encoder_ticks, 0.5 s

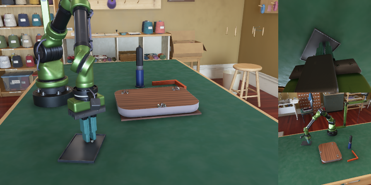R joints 45 39 -30 105 13 51 139, 158 -390 17, 0 0 -100, 88 48 0, 10. Camera 200 -1078 375, 15 94 -32, 99 -16 -1
2558,2486,1710,3243,2200,2626,3633,10

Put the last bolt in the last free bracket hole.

2559,2489,1712,3246,2205,2619,3632,20
